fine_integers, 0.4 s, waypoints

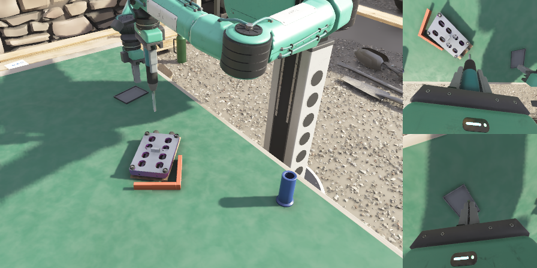R 435 -310 835, 2 13 -99, 9 99 13, 2. L 507 -40 1021, 0 0 -100, -16 -99 0, 34. Base. Camera 975 887 1527, -46 -66 -59, -82 57 0
43517,-31045,83452,1489,31146,1981,181,50709,-4025,102102,-31295,2587,73,3359,0,0,0

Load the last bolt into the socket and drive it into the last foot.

43149,-25766,84178,8782,29749,7993,11,43572,-6384,104852,-31270,2582,128,2419,4,-13,2
